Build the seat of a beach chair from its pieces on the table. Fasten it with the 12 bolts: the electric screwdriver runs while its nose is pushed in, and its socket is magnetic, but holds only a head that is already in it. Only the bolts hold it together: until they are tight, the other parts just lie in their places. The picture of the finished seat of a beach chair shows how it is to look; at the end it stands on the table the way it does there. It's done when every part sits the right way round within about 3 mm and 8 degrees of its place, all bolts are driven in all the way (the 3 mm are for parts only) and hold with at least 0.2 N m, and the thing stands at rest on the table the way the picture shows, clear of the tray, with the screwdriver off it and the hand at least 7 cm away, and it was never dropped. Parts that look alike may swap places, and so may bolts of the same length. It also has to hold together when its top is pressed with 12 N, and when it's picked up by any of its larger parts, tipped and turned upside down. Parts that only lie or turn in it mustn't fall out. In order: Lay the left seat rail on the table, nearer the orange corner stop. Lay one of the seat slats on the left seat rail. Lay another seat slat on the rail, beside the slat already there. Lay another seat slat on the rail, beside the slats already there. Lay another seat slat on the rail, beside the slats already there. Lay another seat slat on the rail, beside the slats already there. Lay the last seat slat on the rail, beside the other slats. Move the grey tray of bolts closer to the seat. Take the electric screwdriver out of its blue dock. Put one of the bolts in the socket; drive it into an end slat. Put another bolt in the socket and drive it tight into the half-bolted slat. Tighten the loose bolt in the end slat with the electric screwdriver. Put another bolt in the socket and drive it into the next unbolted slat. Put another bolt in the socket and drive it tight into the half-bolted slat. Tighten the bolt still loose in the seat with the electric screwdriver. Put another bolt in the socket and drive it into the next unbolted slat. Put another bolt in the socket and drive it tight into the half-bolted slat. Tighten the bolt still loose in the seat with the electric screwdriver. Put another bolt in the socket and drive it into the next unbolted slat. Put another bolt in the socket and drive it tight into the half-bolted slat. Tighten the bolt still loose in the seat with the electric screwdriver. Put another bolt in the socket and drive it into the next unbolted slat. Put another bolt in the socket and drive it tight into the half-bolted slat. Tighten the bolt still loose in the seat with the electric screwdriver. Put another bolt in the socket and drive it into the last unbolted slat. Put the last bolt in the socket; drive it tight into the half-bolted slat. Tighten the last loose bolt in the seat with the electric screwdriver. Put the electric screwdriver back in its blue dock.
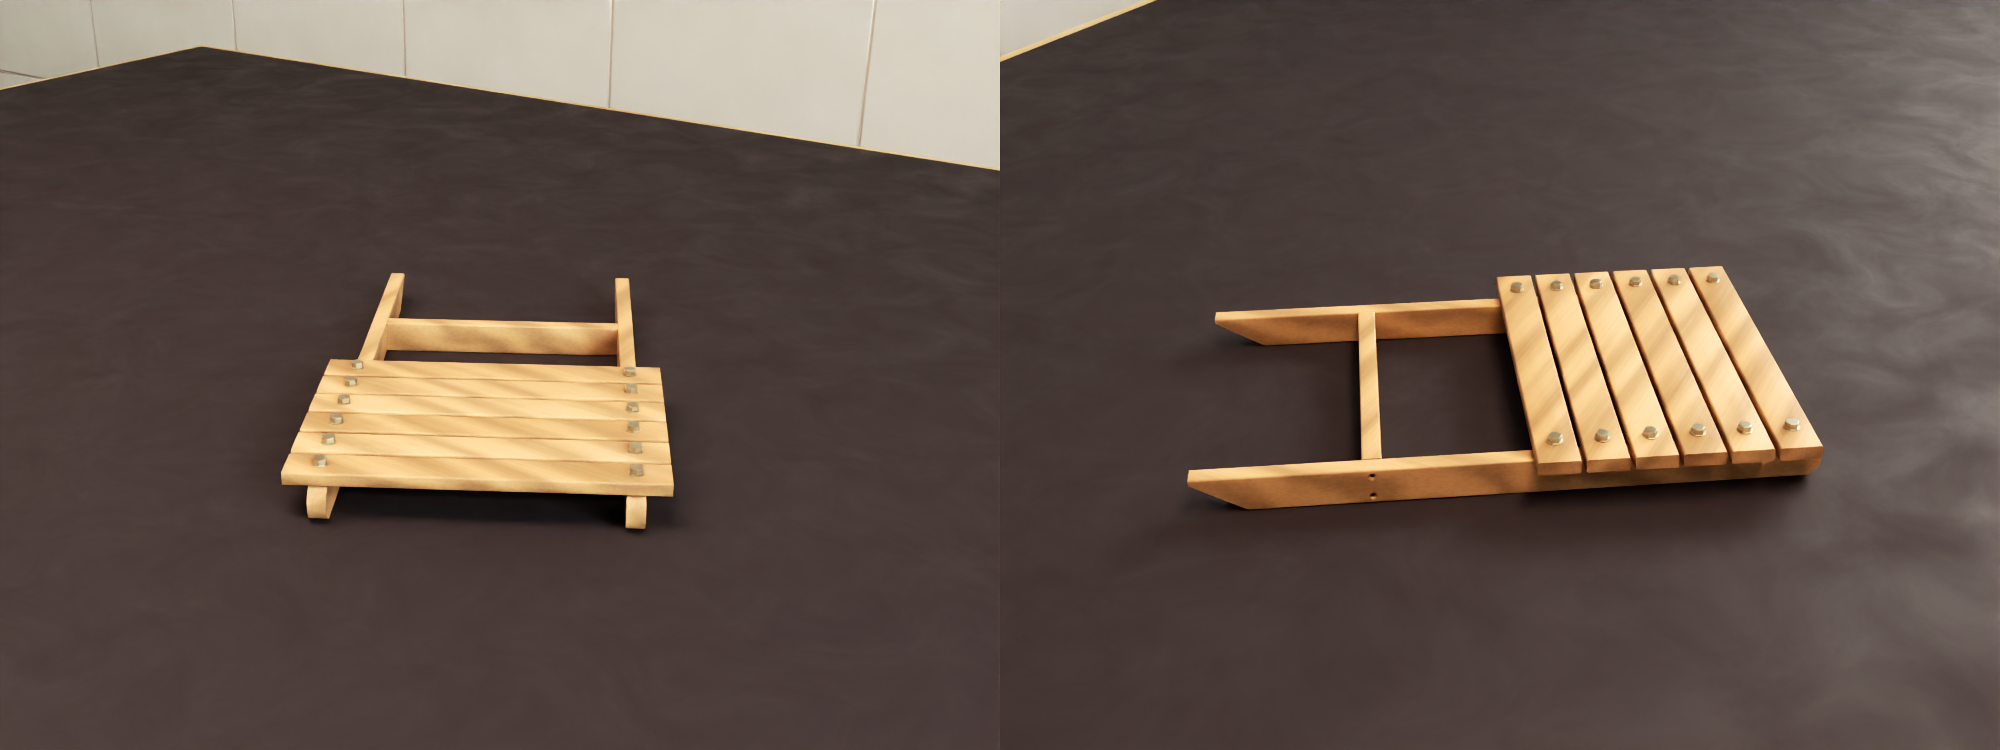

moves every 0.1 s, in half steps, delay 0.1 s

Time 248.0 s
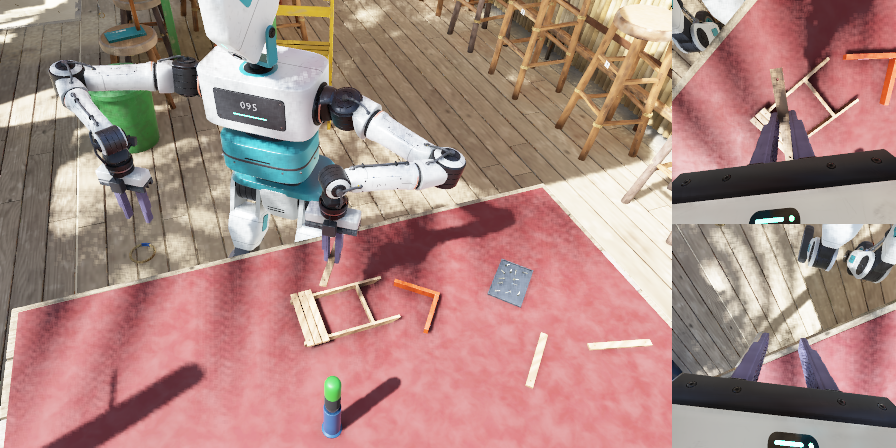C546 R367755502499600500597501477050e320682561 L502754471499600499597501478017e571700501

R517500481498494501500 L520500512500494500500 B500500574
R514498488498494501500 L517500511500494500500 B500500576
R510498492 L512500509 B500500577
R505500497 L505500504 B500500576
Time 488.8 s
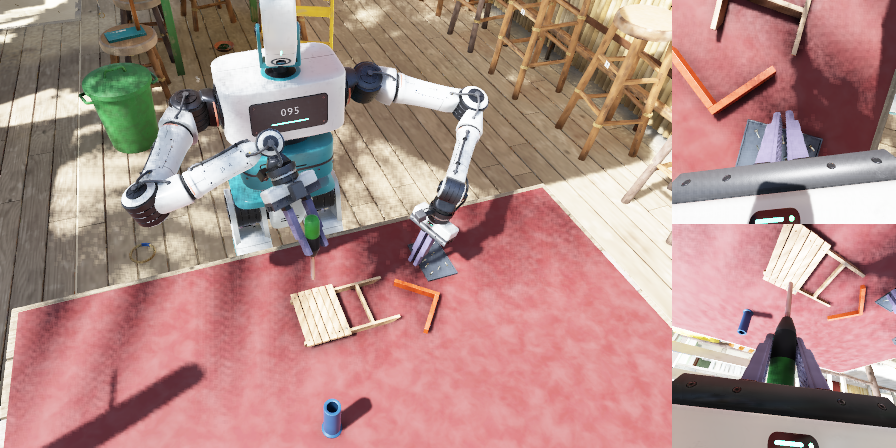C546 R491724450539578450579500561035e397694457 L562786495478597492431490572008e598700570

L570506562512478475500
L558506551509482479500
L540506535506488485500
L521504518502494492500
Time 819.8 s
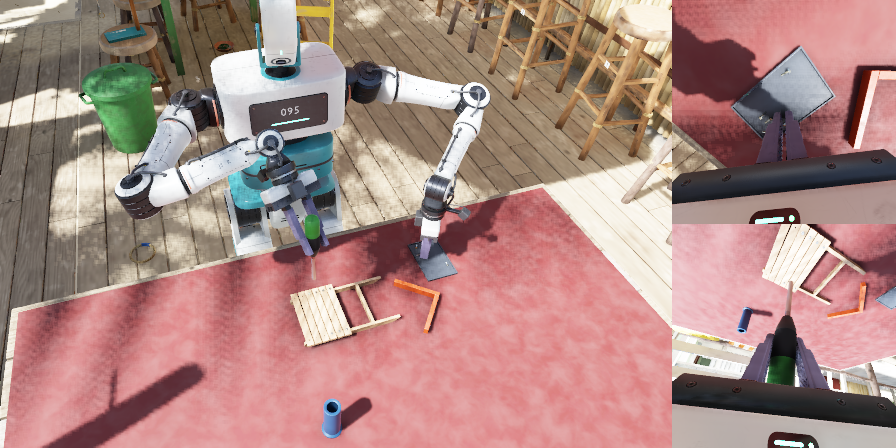C546 R491724450540576449579499561035e395687457 L569790504499600500486500401006e598697568

L501500502500432500500
L501500502500430500500
L503500501500430500500
L502500499500430500500
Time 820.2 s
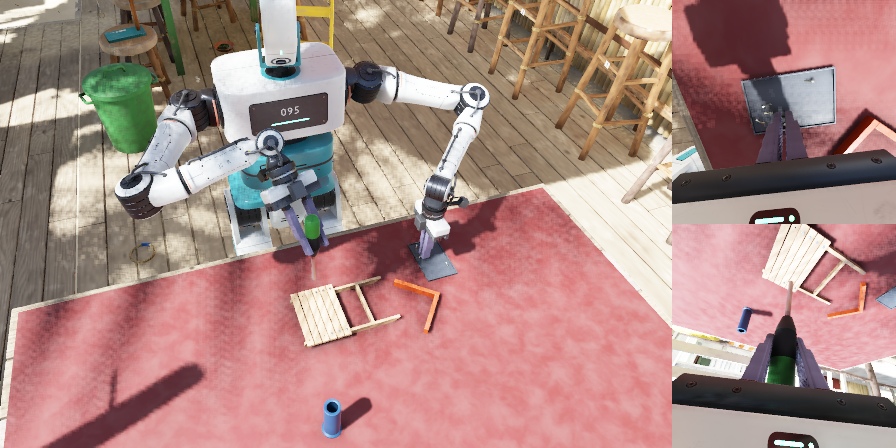C546 R491724450540576449579499561035e395687457 L569790504499600500538500408006e598698569

L500498500500430500500
L500500500500430500500e501496497
L501500502500432500500
L502500499500432500500
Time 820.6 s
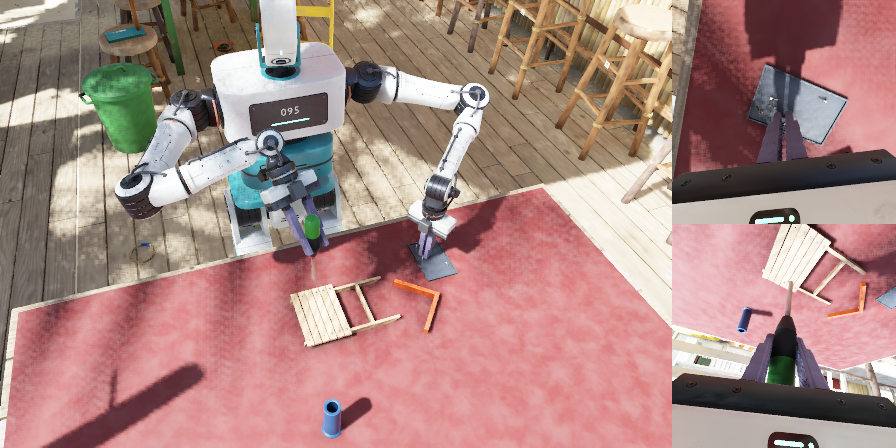C546 R491724450540576449579499561035e395688457 L569790504500600499580500440006e598698569

L501500502500430500500
L500500500500430500500
L500500500500434500500
L500502500500438500500
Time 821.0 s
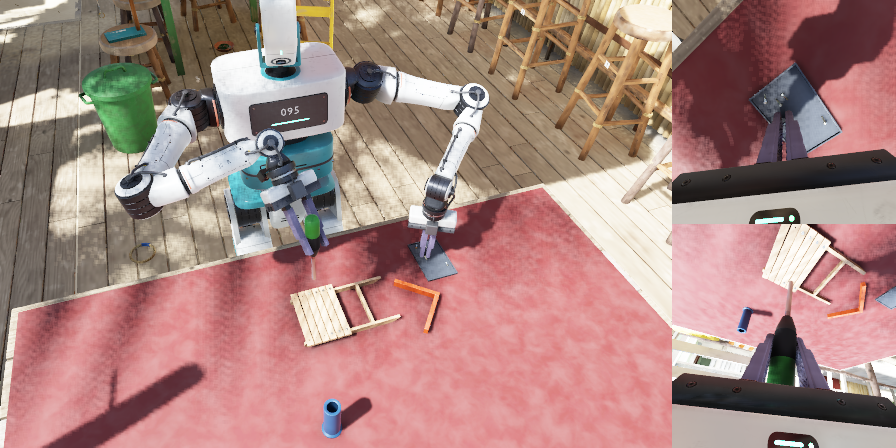C546 R491724450540576449579499561035e395687457 L569790504500600499599500489006e598699569

L501506502500450500500
L501510502500466500500
L500510500500482500500
L500508500
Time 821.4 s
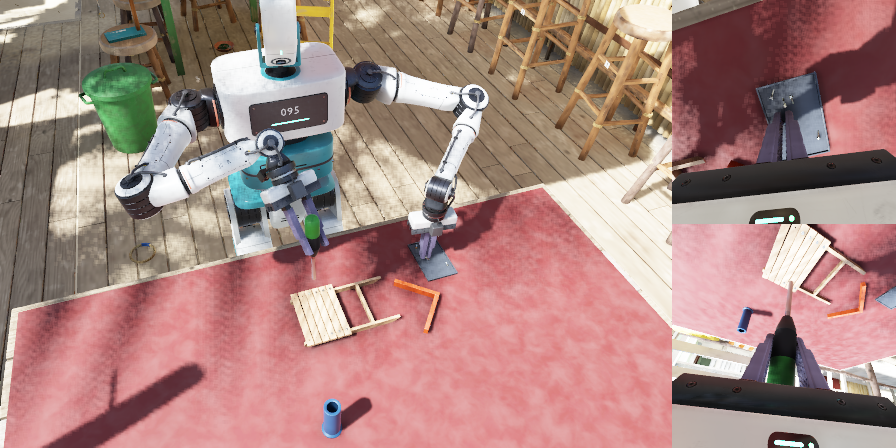C546 R491724450540576449579499561035e395687457 L569791504500600500598500522006e598700569

L500506500
L500502500500500500514
L500500500500498500505
hold
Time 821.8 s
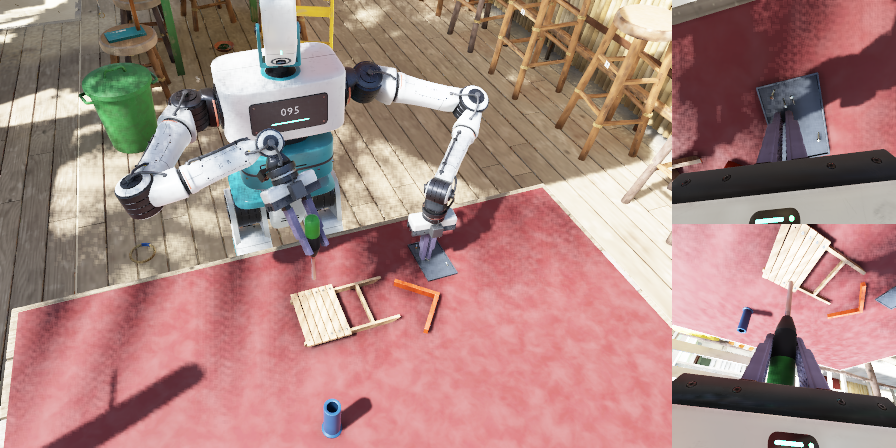C546 R491724450540576449579499561035e395687457 L569792504500600500597500524006e597700569

hold
hold
hold
hold
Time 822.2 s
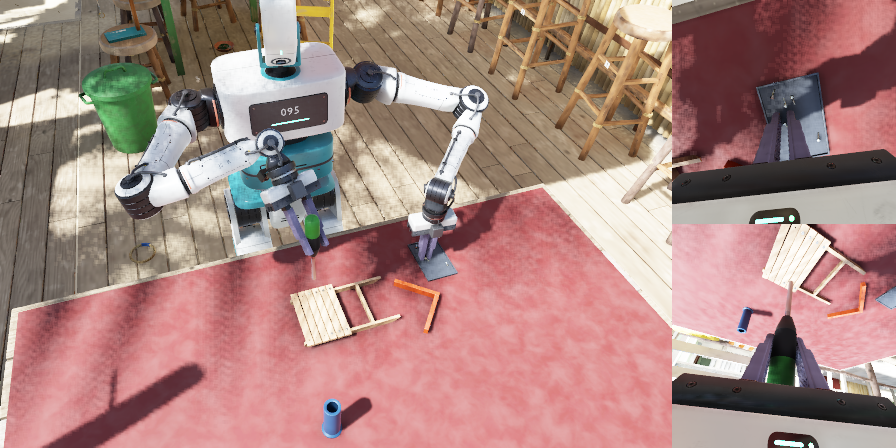C546 R491724450540576449579499561035e395688457 L569792504500600500597500524011e597700569

L500498500
L502492499500496500500
L506488490500486500500
L510484481500472500500
L517484472500462500500
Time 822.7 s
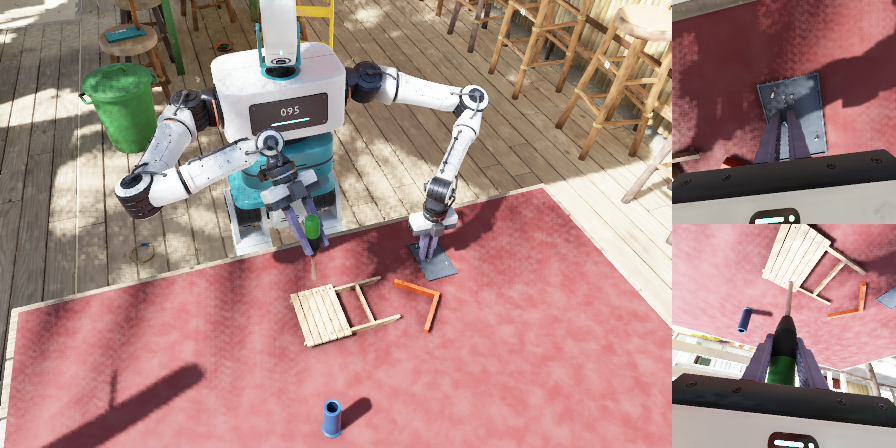C546 R491724450540576449579499561035e395688457 L570791503500600500596500529011e597700569

L519486469500454500500
L515492473500460500500
L511496483500472500500e499496487
L506498490500486500500
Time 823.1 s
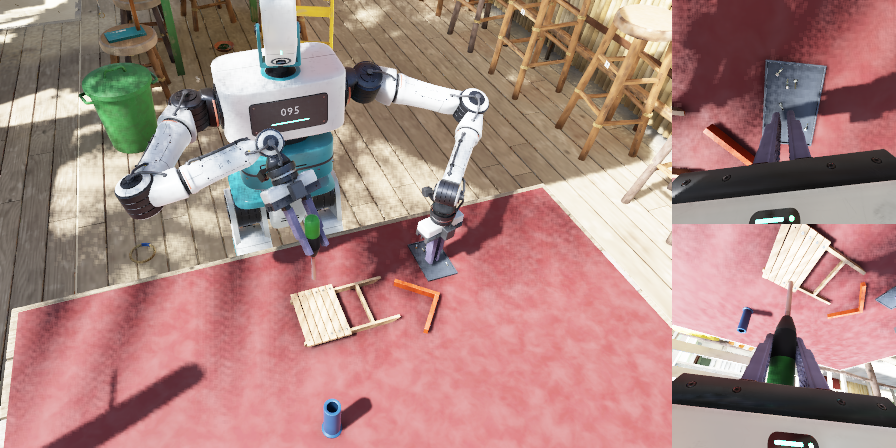C546 R491724450540576449579499561035e395687457 L574788497500600500583500556011e597701566

hold
hold
L500500500500500500500
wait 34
L499500503500498500500
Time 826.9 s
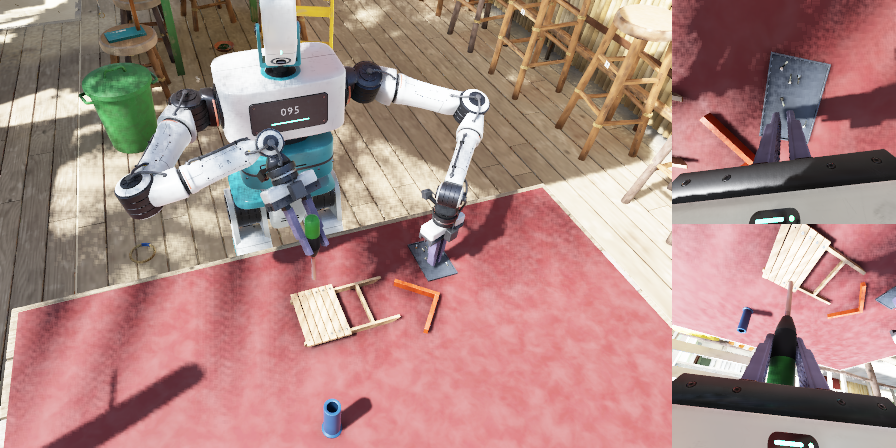C546 R491724450540576449579499561035e395687457 L574788496500600500579500562011e597700564

L497502506500492500500
L494506510498488501500
L493510513497484499500
L493510513499482498500
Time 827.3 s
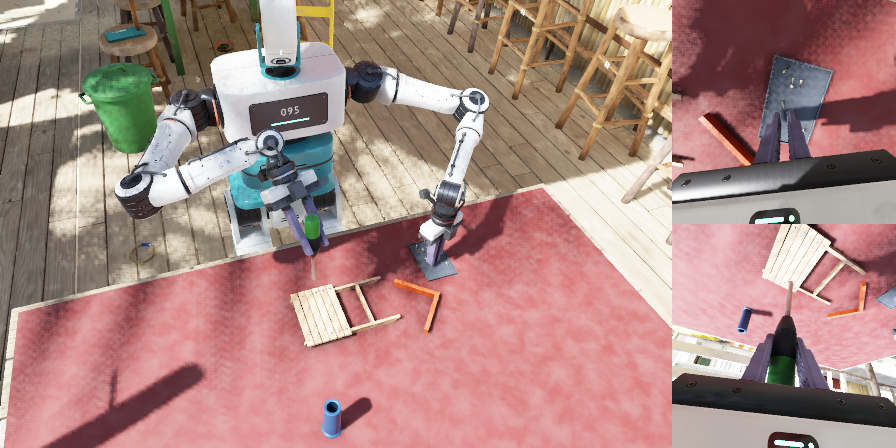C546 R491724450540576449579499561035e395687457 L574789497500600499574500567011e597700565

L495512507500488500500
L497512504
L499512503
L501510502
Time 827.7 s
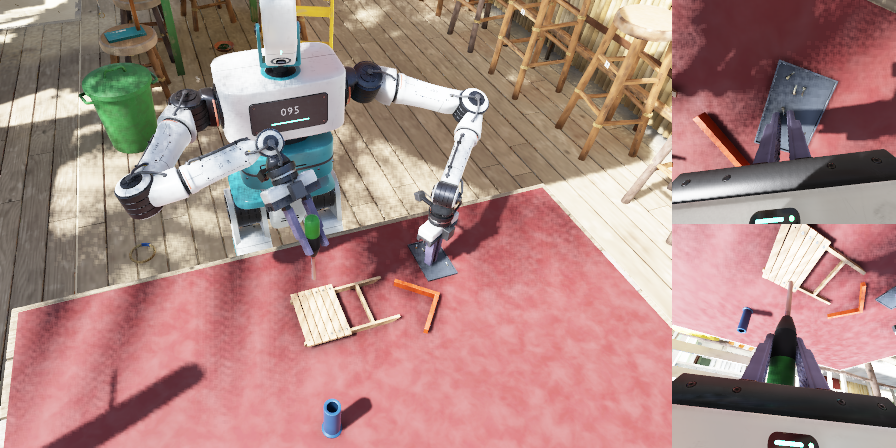C546 R491724450540576449579499561035e395687457 L573791499500600499569500572011e597701566

L500506500
L499504498500500500489
hold
hold
hold
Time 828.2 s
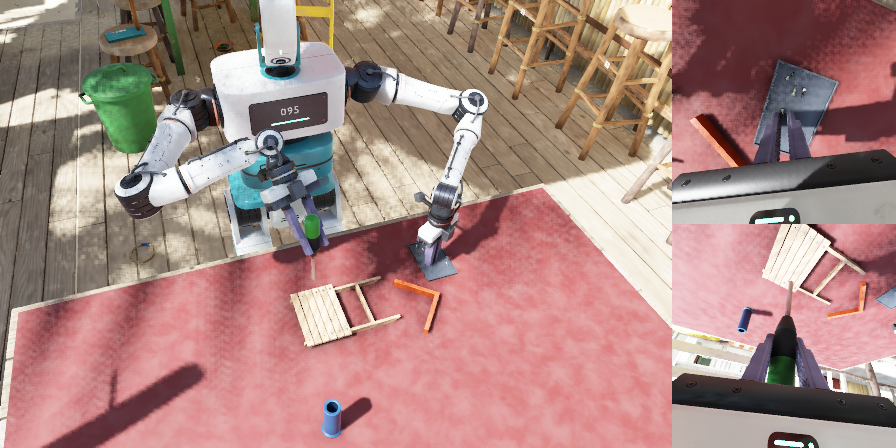C546 R491724450540576449579499561035e395687457 L573792499500600500569500572011e597701566

hold
hold
L500502500
L500492500
L498482501498500501500
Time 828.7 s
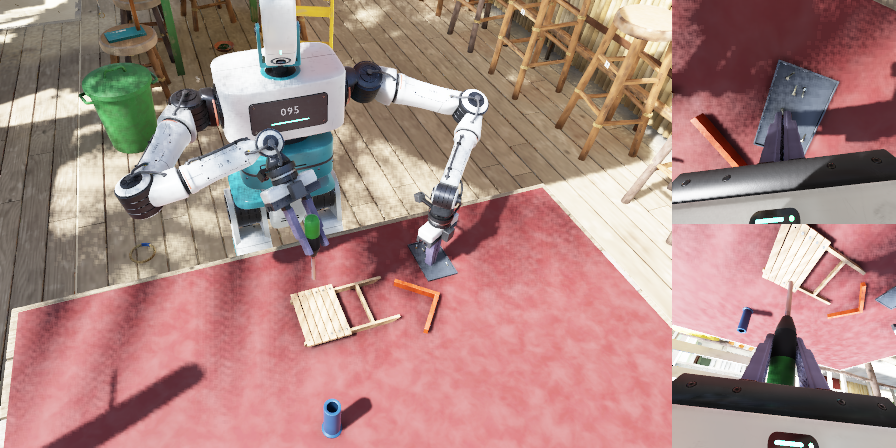C546 R491724450540576449579499561035e395687457 L573792499500600499569500572002e597701566

L487468493497494506500
L473462485493484516500
L450466471486470528500
R504498503 L425476459482458542500
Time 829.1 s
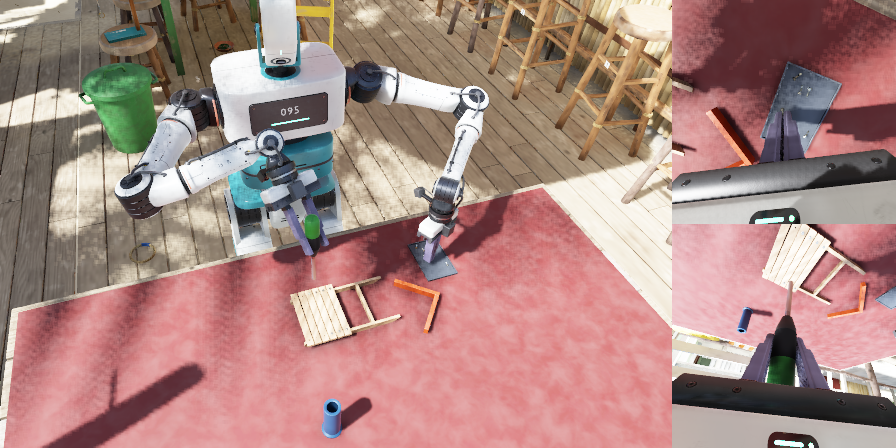C546 R491724450540576449579499561035e395687457 L570786497495600496565506576002e598699568

R515500506 L412480452482452551500
R530502509499502503500 L408480448486450558500
R546506513 L407478446491452562500
R561506519 L407476446492454564500
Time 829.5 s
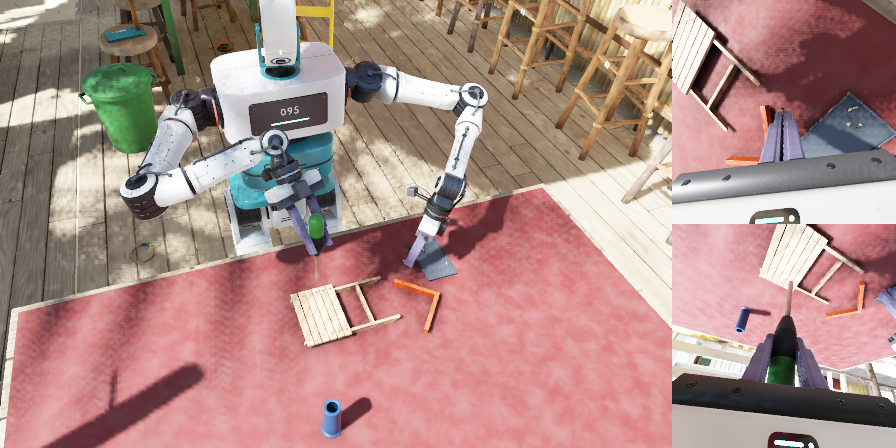C546 R495724451539577449580500560035e400687456 L552781487465591477528534590002e597700571

R564508522 L406474449495458566500e494524497
R559506520 L408474450501462568500
R547504515 L411474451505466571500
R531504510500498500500 L412474452507470571500
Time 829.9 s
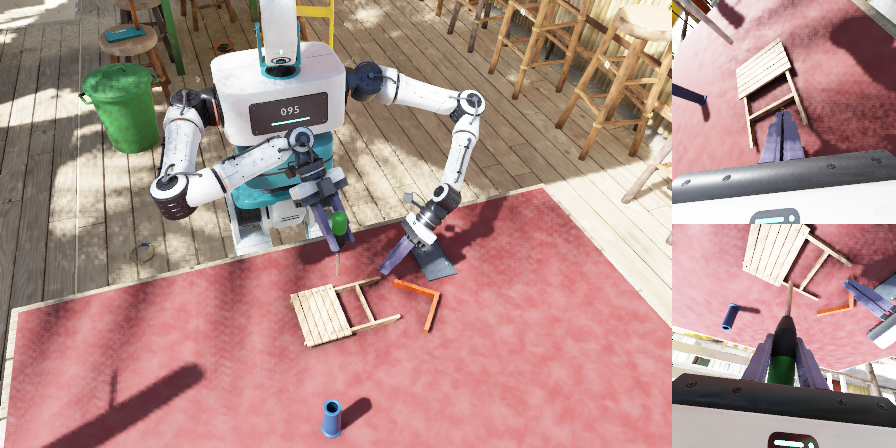C546 R508726455538577449580500560035e415687456 L533776475436565459480538590002e596706570

R516502507 L415474453510476572500
L419474456511480569500e447606490
L438478466509486554500e443596500
L461484478507492537500
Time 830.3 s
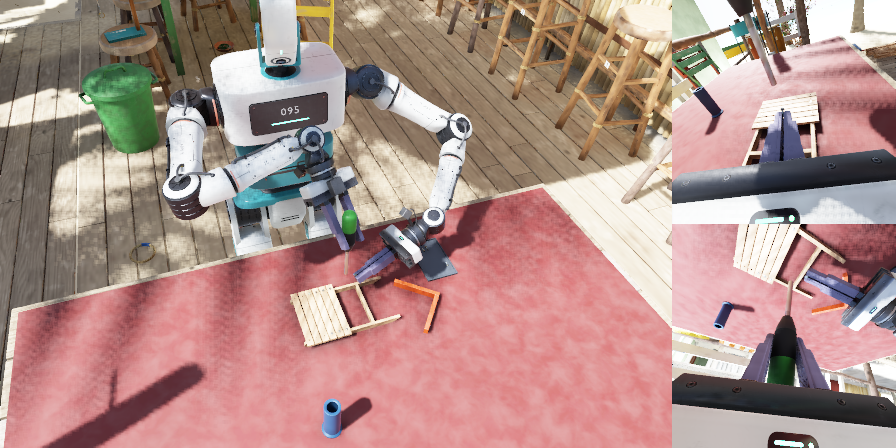C546 R513727457539577449579500561035e420688457 L514770465419528448449511585002e588725567

L480492488502496520500
L492498498
R500498500 L498500501500500500500
hold
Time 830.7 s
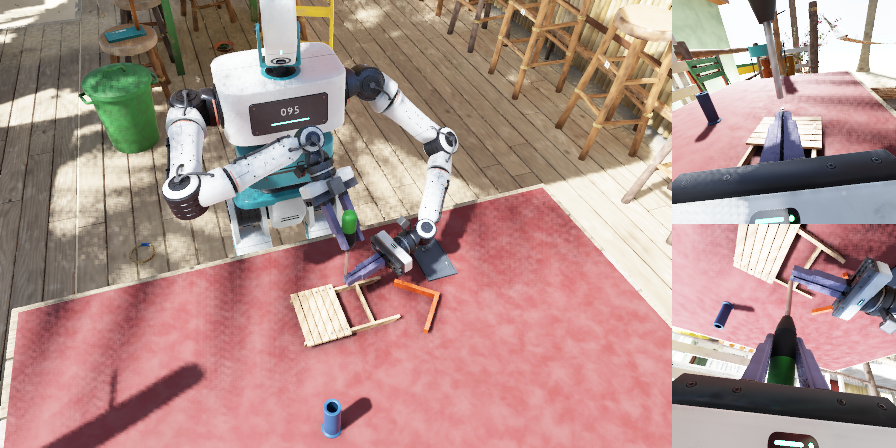C546 R513727457539577449579500561035e420688457 L509768461418514445445500583002e581734567

hold
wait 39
R500500500
R499504503
R499510503
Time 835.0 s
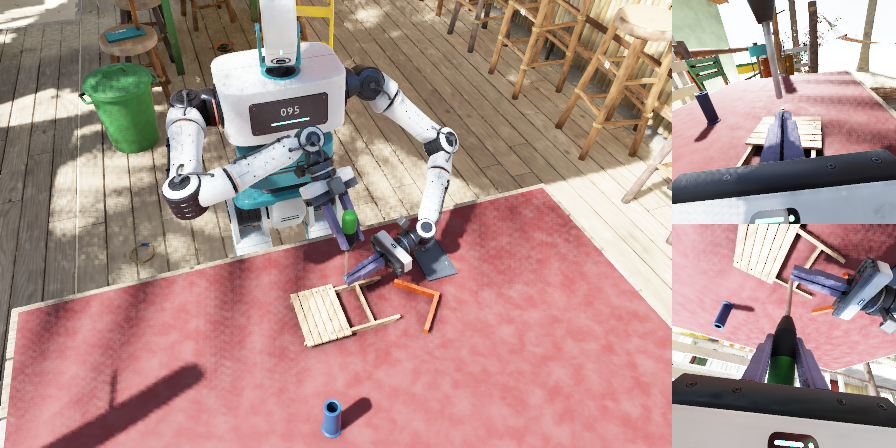C546 R513727457539577449579500561035e420688457 L509768461417515445445500583002e582734567

R499514503
R498514501
R498510501 L500498500
R501506502
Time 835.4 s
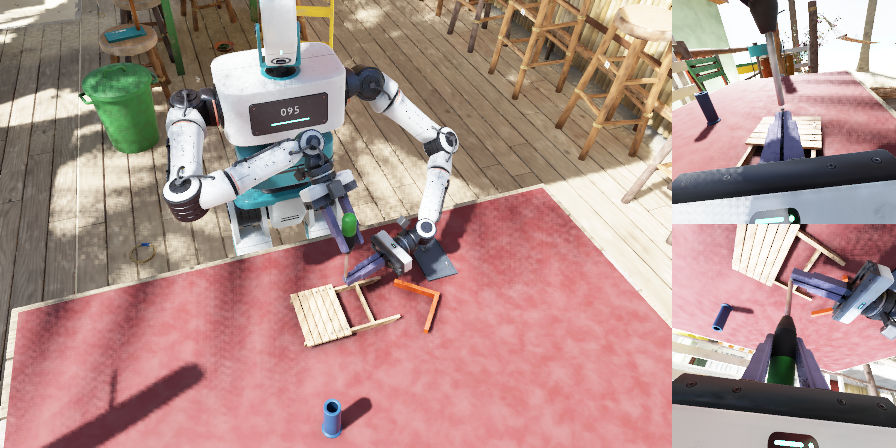C546 R512730457539577449579500561035e419690457 L509768461417515445445500583002e582734567

R501504502
R500502500 Le495508503
R500502500500498500500
R501500502500492500500e487494498 L500498500500504500500e492510498
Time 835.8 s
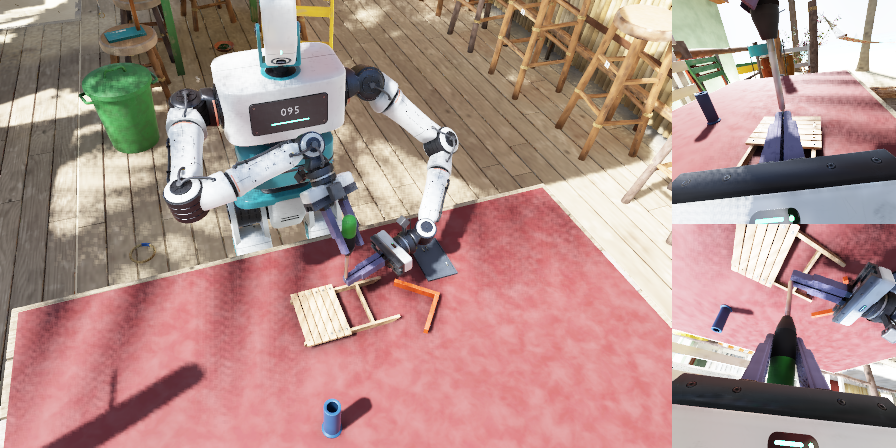C546 R513731457539577449579500561035e419691457 L509768461418515445445500583002e581734567

R502500504500482500500 L500498500500512500500
R502500504500472500500 L498498501501520502500
R502500504500468500500 L500498500498522501500
R503500505501468502500 L498496501498524501500
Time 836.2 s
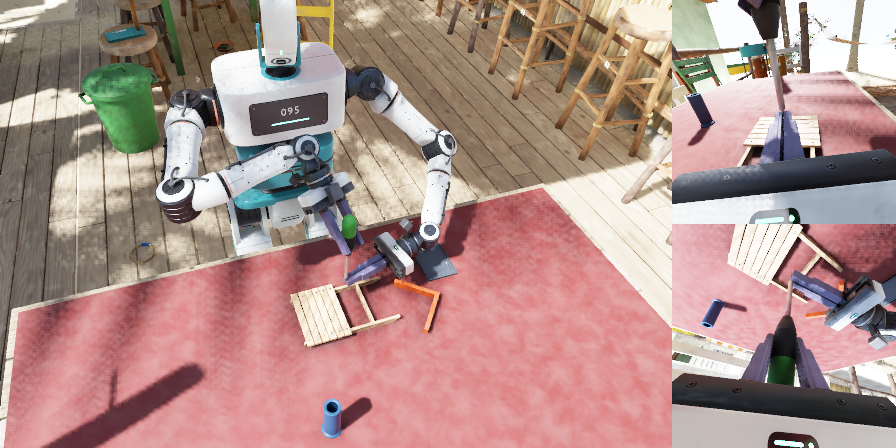C546 R513731458545576454571500571035e414690456 L509769461413515453452499588002e580735563

R503500505501468502500 L498498501500524500500
R503500505500468500500 L500498500500524500500
R503502505500468500500 L500498500500524500500
R503500505500466500500 L500498500500524500500
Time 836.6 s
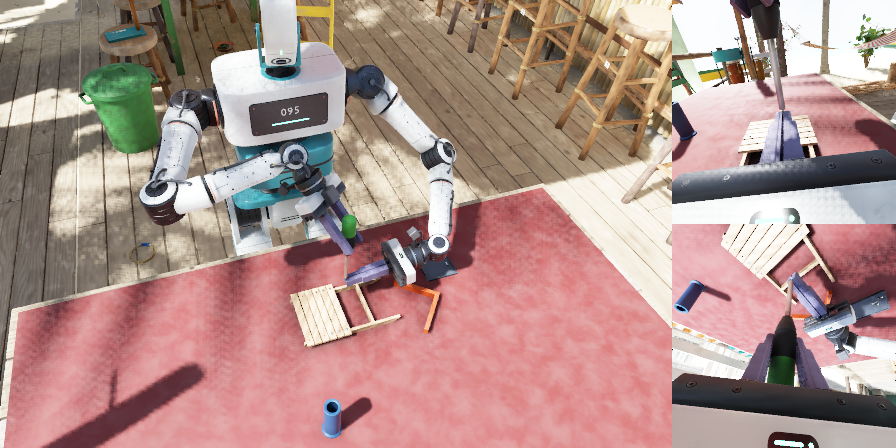C546 R514731459555576467551500586035e406692456 L509769461406515470469499595001e578735553

R501500506501466502500 L500498500500524500500
R501502506500468500500e476496502 L500500500500524500500
R501500506500468500500 L500500500500524500500
R500500504501474502500 L500498500500522500500
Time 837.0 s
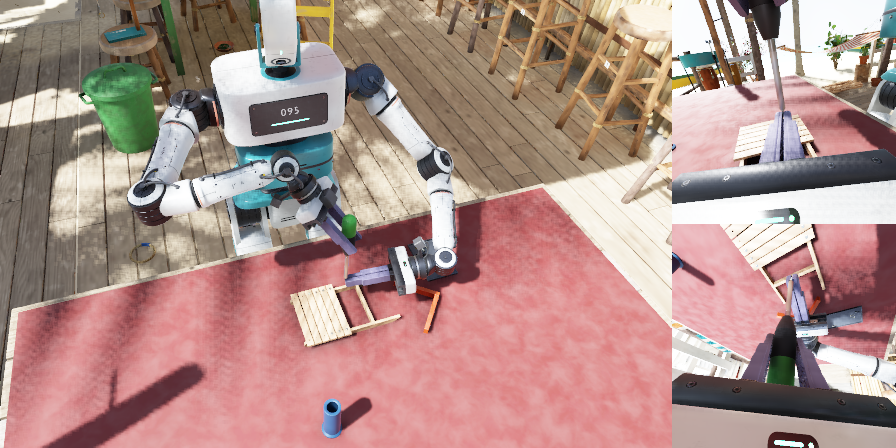C546 R514732461562576482528501596035e399692456 L509769461402515488488499599002e573734540

R499500503500484500500 L500498500500518500500
R499502503500490500500 L500500500500512500500e474484462
L500500500500506500500
hold
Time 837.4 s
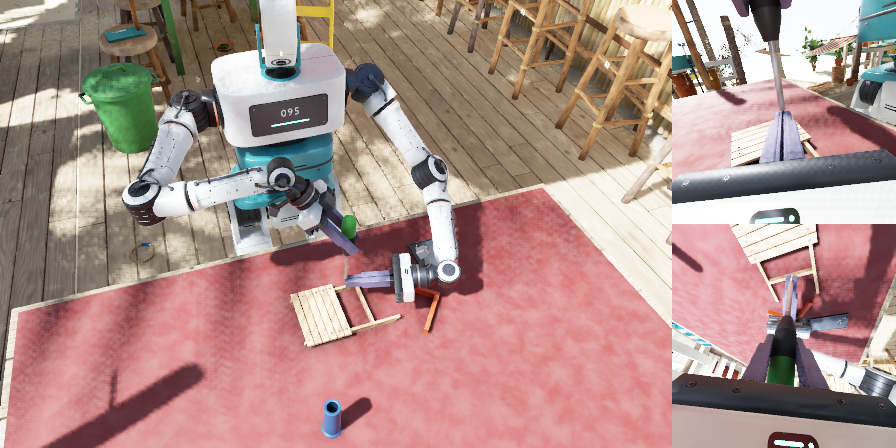C546 R514732461564577491514501599035e397692457 L509768461401514502502499600002e568732530

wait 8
L500500500500500500514
L500500500500500500512
hold
hold
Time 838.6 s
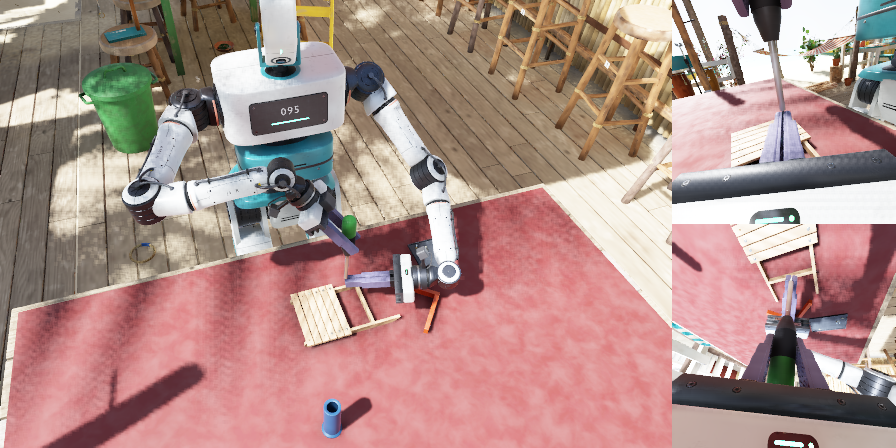C546 R514732461564577491513500599035e397692457 L509769461401515503503500600002e567731529

hold
hold
R496496500
R488496500
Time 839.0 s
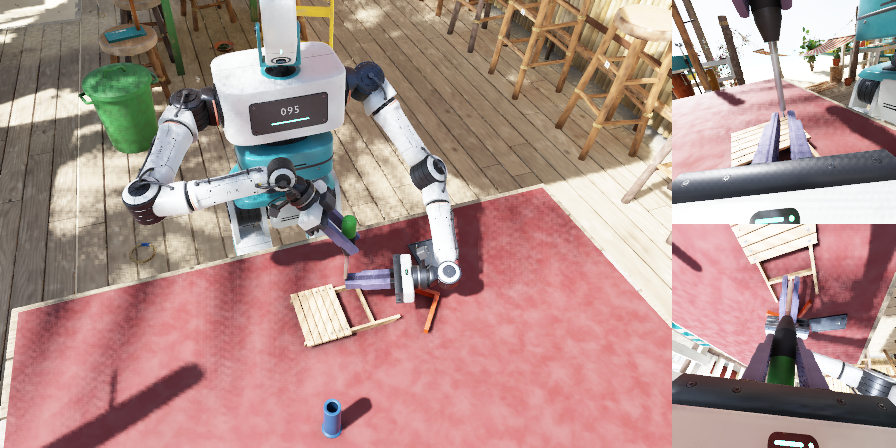C546 R514732462563577491513500599035e397692457 L509768461401515503503500600014e567731529

R478500494500504500500
R469504481500508500500
R467506461500512500500
R469512439502518499500 L497502499501500497500
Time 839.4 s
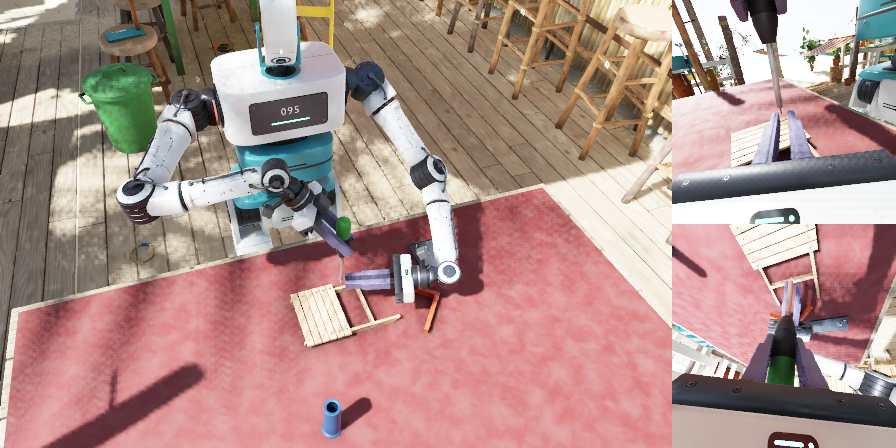C546 R510732459563577489516501599035e393692457 L509768461401515503503500600014e567731529

R473520426502518499500 L490508494502496487497
R474528423500514500500 L481514486503490473507
R476534427498510501500 L472524479506484458490
R479538434 L466532471509476445500
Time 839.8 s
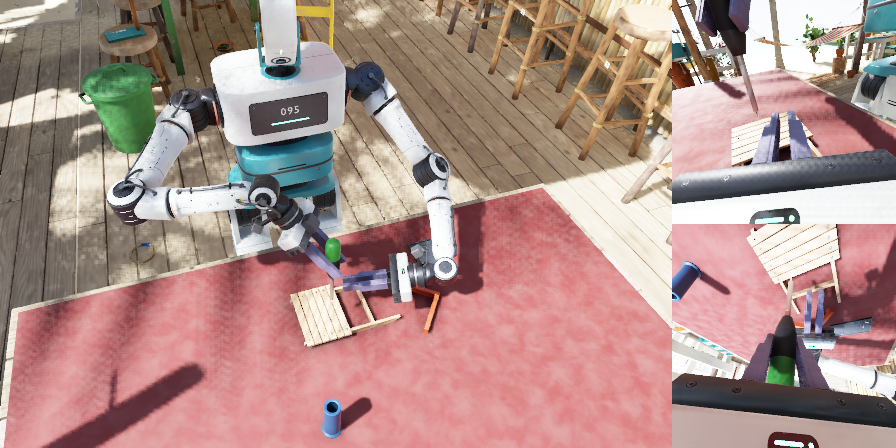C546 R504737444562577483528499596035e387695459 L507770459403525500499497600014e570730531

R482540446500502500500 L464536467507470442489
R487536459 L464534467503468448500
R492528477 L467532473500474459500
R497518490 L471534480500482475500e494482473
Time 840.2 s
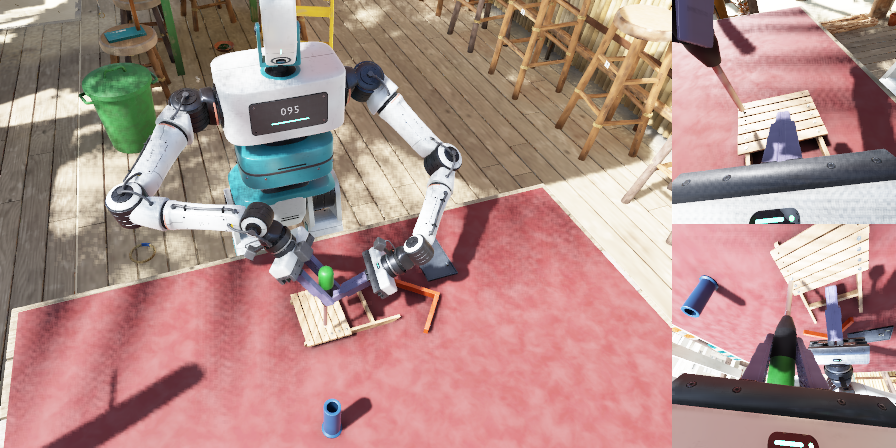C546 R501746432561577481530499595035e385699460 L499777453423562485477496597000e577723533

R499510498 L477534487499490487500
L487530493
L494524497
L498520501
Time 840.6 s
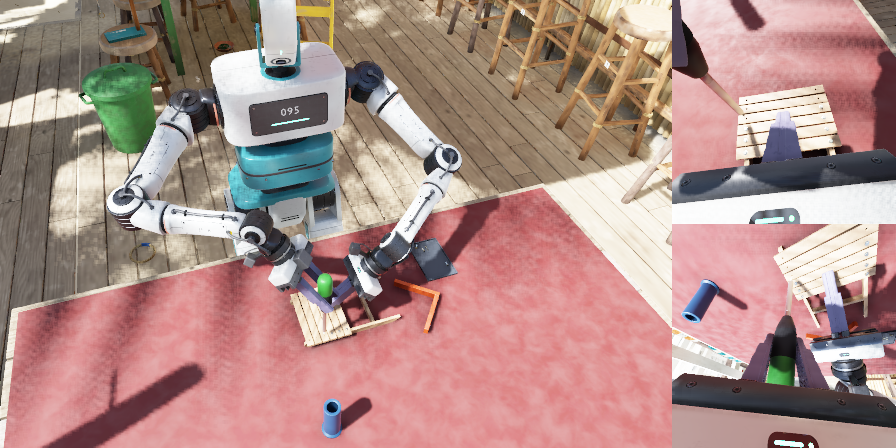C546 R500749430561577481530500595035e385700460 L494784449433571478469500595000e575722528

L500518504
L501522506
L504522507
R502498499
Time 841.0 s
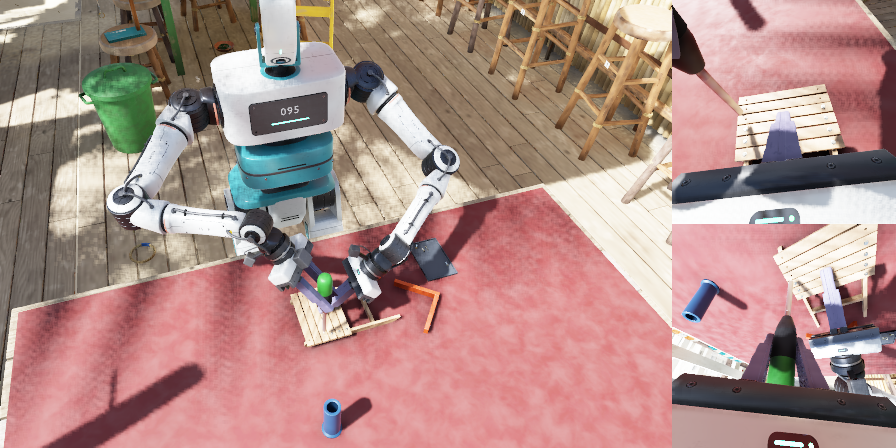C546 R500749431561577481530500595035e385700460 L493785449432570477469501595000e574723529

hold
hold
hold
hold
hold
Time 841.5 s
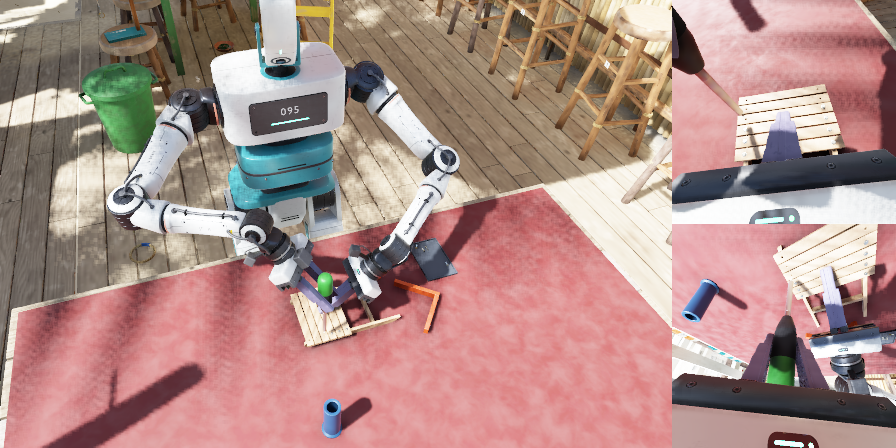C546 R500749431561577481530500595035e386700460 L493785449432569477469501595000e574723529

hold
hold
hold
hold
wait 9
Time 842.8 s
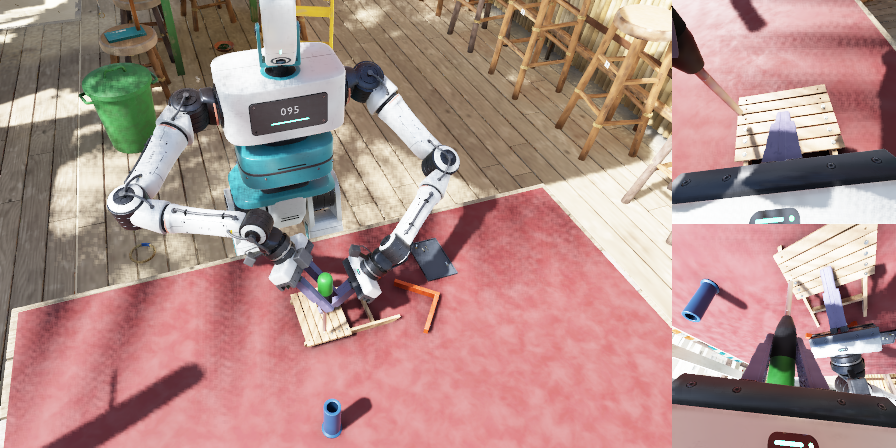C546 R500749431561577481530500595035e386700460 L493785449432569477469501595000e574723529

hold
hold
hold
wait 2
R499502498
